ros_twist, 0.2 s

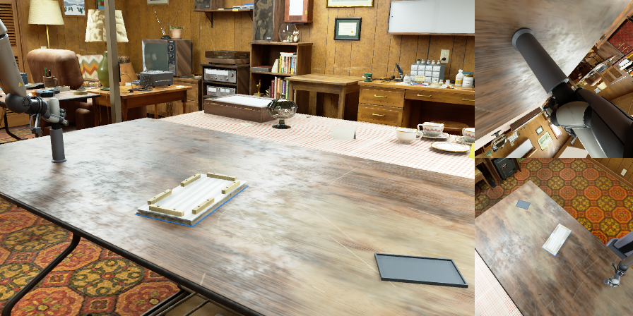R 591 -54 141, 91 -37 -20, 28 89 -36, 0, tips 31 55 85, 17 30 60, 5 28 61, -7 25 59. Base. Camera -271 -1397 438, 77 58 -27, 60 -80 1

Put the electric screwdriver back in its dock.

twist: {linear: {x: 0.000, y: 0.000, z: 0.000}, angular: {x: 0.00, y: 0.00, z: 0.00}}
gripper: {position: 0.000}
thumb: {thumb_x: 0.006, thumb_y: -0.041, thumb_z: 0.030}
index: {index_x: 0.000, index_y: -0.030, index_z: 0.075}
middle: {middle_x: 0.000, middle_y: -0.023, middle_z: 0.082}
ring: {ring_x: -0.004, ring_y: -0.020, ring_z: 0.070}
cmd_vel: {linear: {x: 0.000, y: 0.000}, angular: {z: 0.00}}
